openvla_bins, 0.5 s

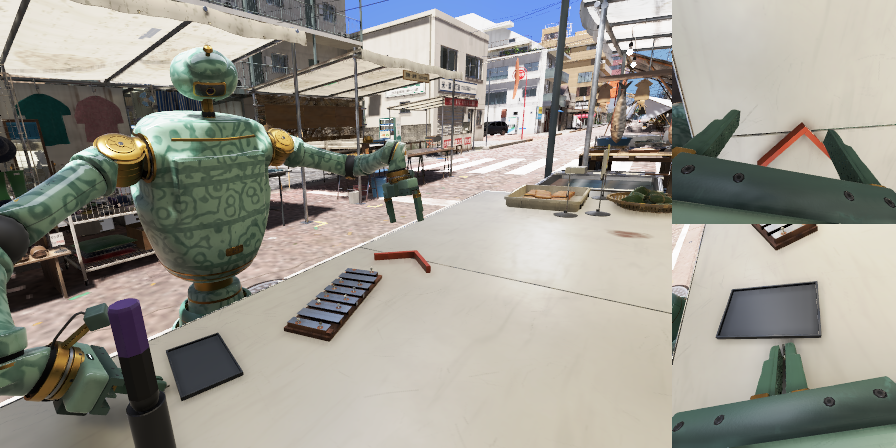R -280 249 532, 57 45 69, 72 14 -68, 6. L 222 -18 1099, 21 97 11, 60 -4 -80, 105. Base. Camera 374, -5 -97 -25

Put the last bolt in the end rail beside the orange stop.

133 111 130 120 126 123 0 128 128 128 128 128 128 242 128 128 128
